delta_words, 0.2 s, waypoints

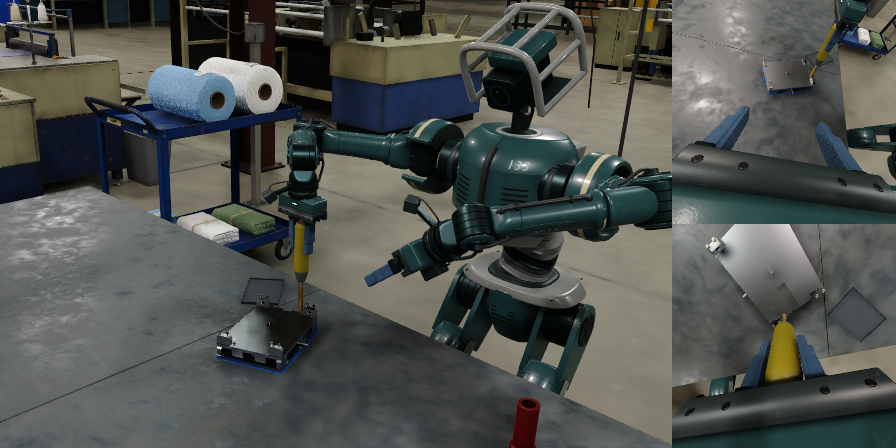R -58 607 1508, 0 100 0, -73 -1 69, 34. L 115 520 1183, -57 63 53, 69 0 73, 90. Base. Camera 816, 1 34 94, 100 -3 0

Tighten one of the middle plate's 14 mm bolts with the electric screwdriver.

R right 1 down 4 close 34 L right 0 tipaway 0
